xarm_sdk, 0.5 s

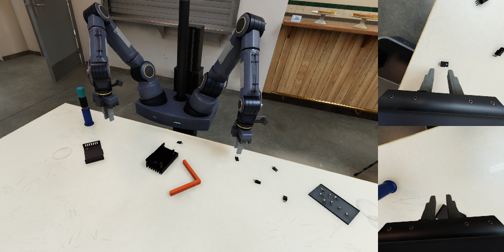R 402 -197 873, 0 0 -100, 17 99 0, 22. L 317 409 819, 0 0 -100, 92 40 0, 28. Base. Camera 1065 396 1420, -78 -24 -57, -33 94 6
right.set_servo_cartesian([402.1, -197.5, 873.4, 179.9, -0.1, 170.2])
right.set_gripper_position(170)
left.set_servo_cartesian([317.2, 408.7, 818.9, 179.9, 0.3, 113.6])
left.set_gripper_position(219)
base.move(0.0, 0.0, 0.0)

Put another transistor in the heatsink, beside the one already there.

right.set_servo_cartesian([402.2, -197.5, 873.4, 179.9, -0.1, 170.2])
left.set_servo_cartesian([318.5, 411.2, 786.3, 179.9, 0.3, 113.6])
